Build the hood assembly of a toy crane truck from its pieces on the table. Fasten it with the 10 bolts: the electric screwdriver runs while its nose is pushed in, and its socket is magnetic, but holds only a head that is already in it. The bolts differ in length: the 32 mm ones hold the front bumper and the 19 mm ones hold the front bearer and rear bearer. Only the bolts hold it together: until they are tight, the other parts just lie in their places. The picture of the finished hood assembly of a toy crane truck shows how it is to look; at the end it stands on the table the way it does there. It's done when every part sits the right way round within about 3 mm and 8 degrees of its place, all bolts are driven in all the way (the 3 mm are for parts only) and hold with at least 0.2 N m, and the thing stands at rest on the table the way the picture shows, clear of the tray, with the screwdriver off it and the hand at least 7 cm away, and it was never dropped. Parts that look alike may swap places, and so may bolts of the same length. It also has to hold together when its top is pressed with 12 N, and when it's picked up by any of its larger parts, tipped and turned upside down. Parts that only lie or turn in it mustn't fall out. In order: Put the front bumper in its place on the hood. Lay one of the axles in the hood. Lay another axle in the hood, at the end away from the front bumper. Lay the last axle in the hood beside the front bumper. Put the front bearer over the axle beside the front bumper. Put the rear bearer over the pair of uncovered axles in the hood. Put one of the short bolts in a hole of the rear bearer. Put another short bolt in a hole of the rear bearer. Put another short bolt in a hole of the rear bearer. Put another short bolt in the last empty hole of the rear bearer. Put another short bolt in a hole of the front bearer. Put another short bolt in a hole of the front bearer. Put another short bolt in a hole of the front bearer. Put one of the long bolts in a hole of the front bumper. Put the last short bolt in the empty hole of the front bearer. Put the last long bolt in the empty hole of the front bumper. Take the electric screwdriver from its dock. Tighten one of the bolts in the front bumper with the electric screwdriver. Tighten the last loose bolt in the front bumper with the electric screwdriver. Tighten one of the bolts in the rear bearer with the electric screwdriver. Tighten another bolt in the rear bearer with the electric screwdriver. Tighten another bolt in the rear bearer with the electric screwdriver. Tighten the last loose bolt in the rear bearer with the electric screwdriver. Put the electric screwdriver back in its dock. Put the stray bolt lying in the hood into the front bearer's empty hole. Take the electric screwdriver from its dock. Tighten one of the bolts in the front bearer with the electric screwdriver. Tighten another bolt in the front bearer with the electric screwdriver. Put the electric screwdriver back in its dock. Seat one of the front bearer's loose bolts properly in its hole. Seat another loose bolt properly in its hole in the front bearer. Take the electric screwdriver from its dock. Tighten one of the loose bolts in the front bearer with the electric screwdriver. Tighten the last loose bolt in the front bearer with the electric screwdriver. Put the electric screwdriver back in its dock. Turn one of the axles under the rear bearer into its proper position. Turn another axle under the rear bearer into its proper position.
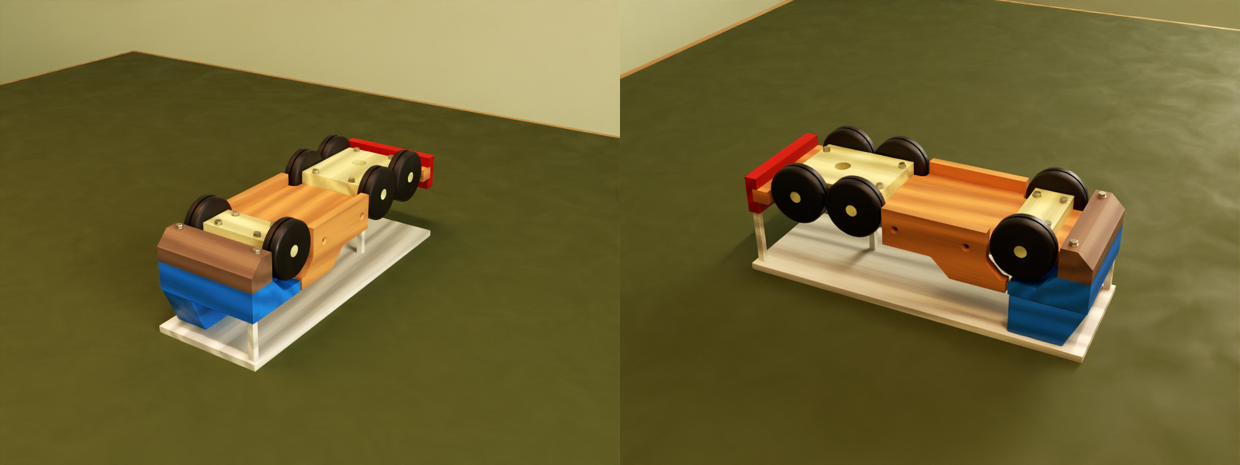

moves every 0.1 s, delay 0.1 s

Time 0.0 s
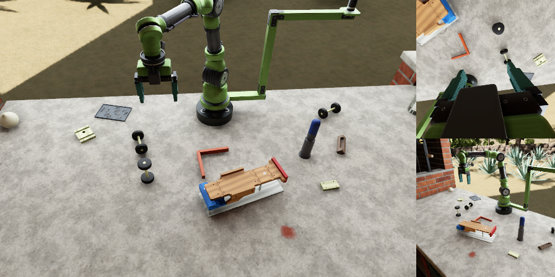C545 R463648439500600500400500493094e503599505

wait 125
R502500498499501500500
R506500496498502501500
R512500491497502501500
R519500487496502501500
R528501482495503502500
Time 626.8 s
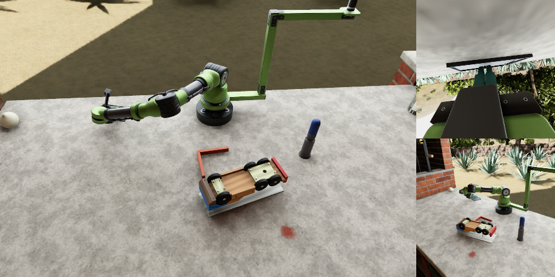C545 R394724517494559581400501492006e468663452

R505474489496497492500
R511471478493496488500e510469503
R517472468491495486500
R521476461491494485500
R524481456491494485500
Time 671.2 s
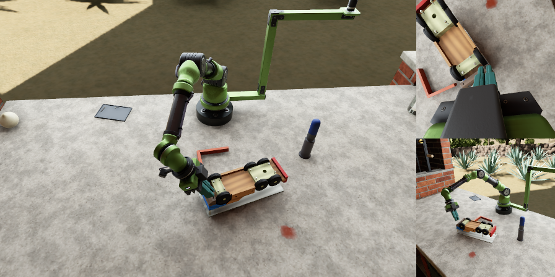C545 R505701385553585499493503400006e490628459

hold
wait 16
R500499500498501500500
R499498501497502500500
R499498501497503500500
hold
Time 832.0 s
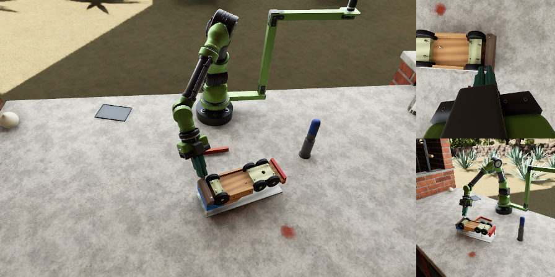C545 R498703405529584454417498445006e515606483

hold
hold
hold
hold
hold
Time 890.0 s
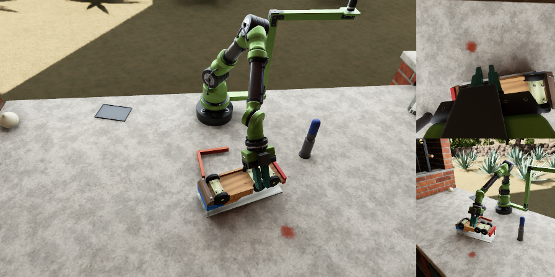C545 R547695390517585451407498464016e541610490

R530473528506492507500e491488522
R533478533507492507500e488489519
R536482536507492507500e487491515
R536486537508491507500e488493511
R535489538508491506500e490495507
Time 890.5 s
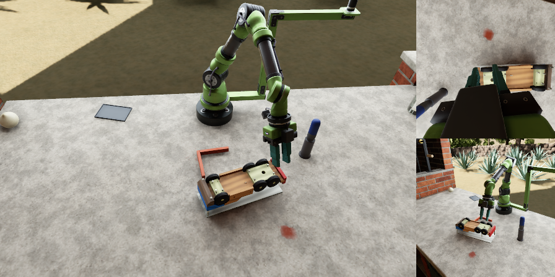C545 R565682407513592464414492450046e535604499

R535491539508491506500e492496505
R535493540508491506500e495498502
R535495540508491505500e498499500
R534496541508490505500e500501498
R534496542508490505500e503502496
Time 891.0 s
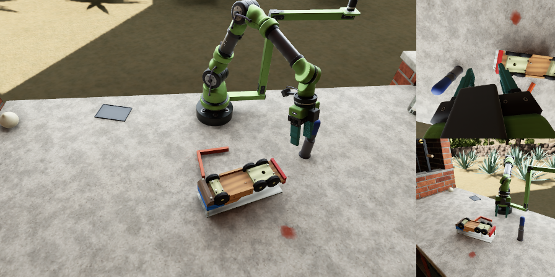C545 R583678428507598479424492435056e533603500

R532499542509490504500
R530502541509490504500e509504495
R525504536508490504500
R519505527507491503500
R513506519507493502500
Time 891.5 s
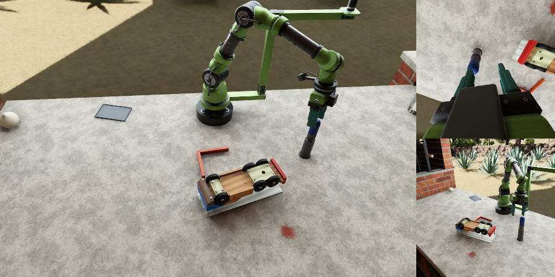C545 R599678449501600494438496422056e538606498

R507505511505495501500
R503503505
R501501501501499500500
hold
hold
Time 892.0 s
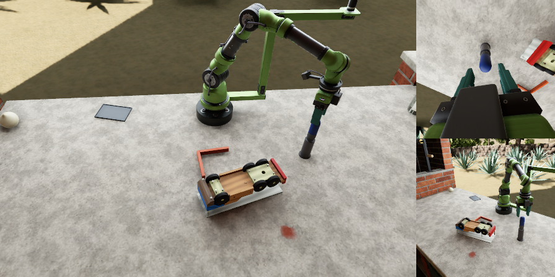C545 R602680453500600500443500418056e539607497

hold
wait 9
R500502500
R500505501
R500511501
R501518501
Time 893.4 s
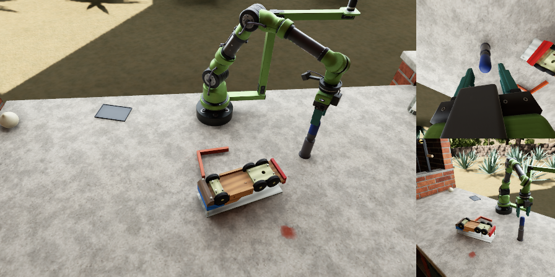C545 R602681453500600501443501418056e539607497

R501524500
R500526500
R500526500
R500525500
R499521500
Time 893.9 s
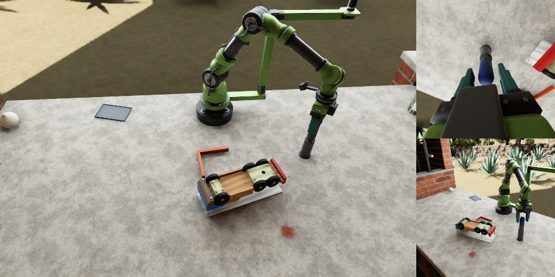C545 R602693453500600501443501418056e542608495

R500514500
R501508500
R501503500
hold
R500500500500500500460
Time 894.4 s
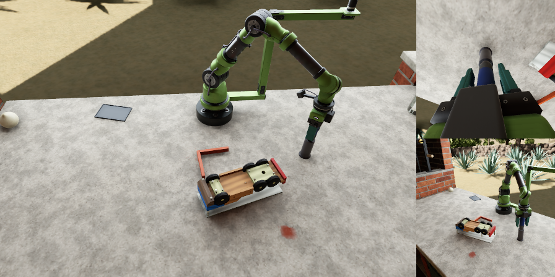C545 R602700453500600501443501418056e544610494

R500500500500500500460
R500500500500500500460
hold
R500500500500500500460
R500500500500500500490
R500500500500500500490
R500500500500500500490
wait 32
R500499500
R500495500
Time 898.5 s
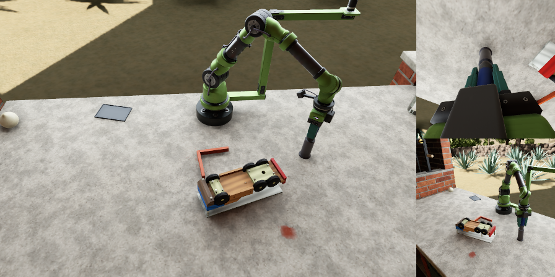C545 R602700453500600501443500418033e544610494

R500490500
R500481500
R500472500
R501463500
R500458500500501500500
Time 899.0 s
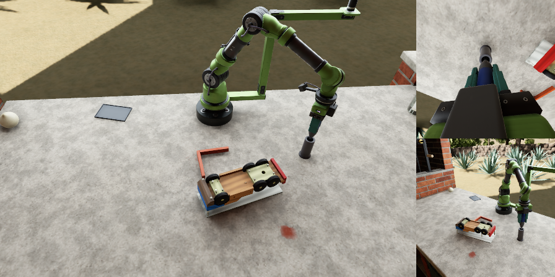C545 R602688453500600501443500418033e541608496

R497458498500502500500
R491462493500504500500
R478473484500508500500
R466484476500510500500
R459491472500510500500
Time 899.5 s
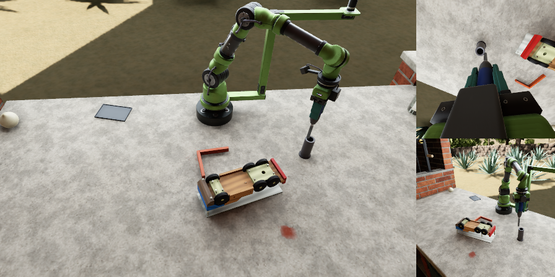C545 R595672449500600501436500423033e536605497

R458493473500510500500
R457494473500509501500
R457496473500509501500
R457497474500508500500
R457498475500508500500
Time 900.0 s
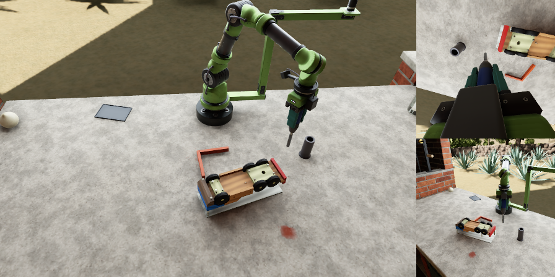C545 R570669433500600501423501436033e527603497

R456497476500508500500
R455496476500508500500
R455496477499508500500
R454497478499508501500
R453498479500508501500
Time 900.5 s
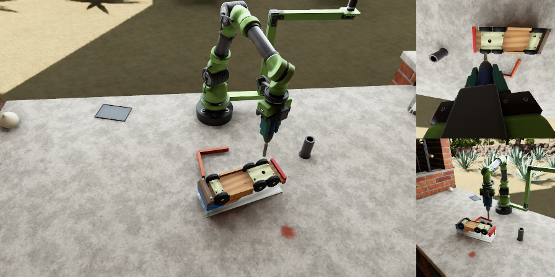C545 R546668420500600500414500448033e522602494

R454498479500508500500
R454498480500508500500
R453498481500508500500
R453499482500509500500
R453499483500509500500e496506485
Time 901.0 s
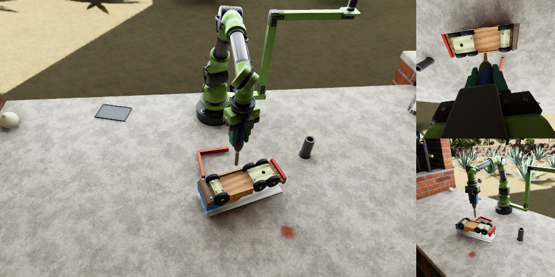C545 R521667410501600501407501462033e518604487

R454499485500509501500
R455499486499510501500
R461500488499510500500
R470502492500509500500
R484510496500506500500
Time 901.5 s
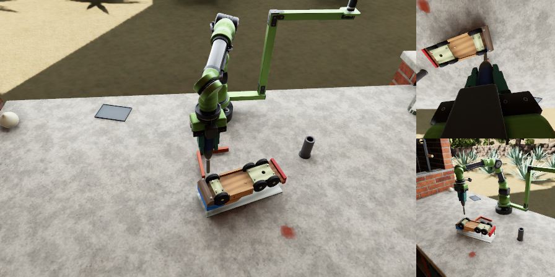C545 R499668403501600500402501479033e515608479

R496516499
R501515500
R501510500
R500505500
hold
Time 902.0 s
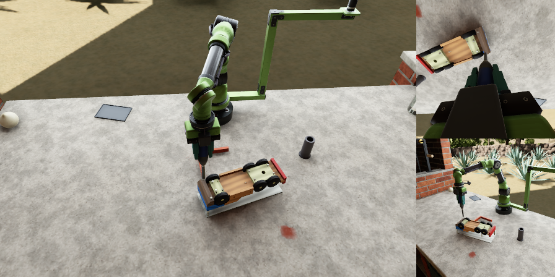C545 R498674403501600500402501481033e515608478

hold
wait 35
R500502500
R499505500
R499506500
R500506500
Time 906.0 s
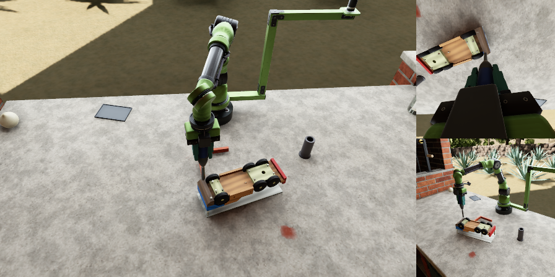C545 R498676403501600500402501481033e515608478

R501507500
R501507500
hold
R501505501
R502506501
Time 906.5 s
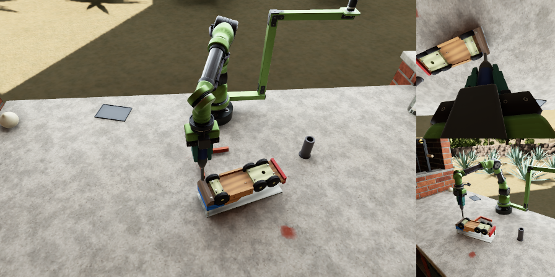C545 R497677403500600500402500481033e515609478

hold
R500506500500500500500
hold
R501507501
hold
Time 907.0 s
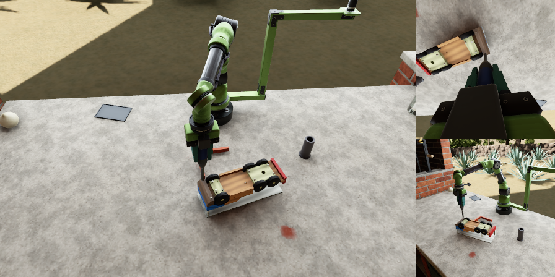C545 R498677403500600500402500481032e515608478

hold
hold
R501506500
hold
hold
